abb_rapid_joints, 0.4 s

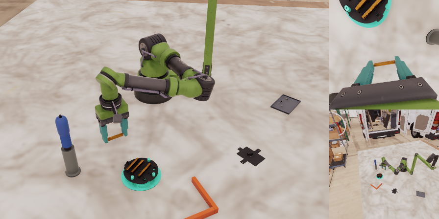R joints -45 95 -105 117 39 133 21, 357 -74 59, -1 0 -100, 61 -79 0, 60. Camera 1184 208 787, -80 -11 -59, -13 99 0
MoveAbsJ [-45.1,95.3,-104.5,117.1,38.6,133.5,21.2], vmax, fine, tool0;
g_MoveTo 59.5;

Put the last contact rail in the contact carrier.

MoveAbsJ [-49.6,95.9,-106.1,104.5,40.6,136.4,23.6], vmax, fine, tool0;
g_MoveTo 49.5;
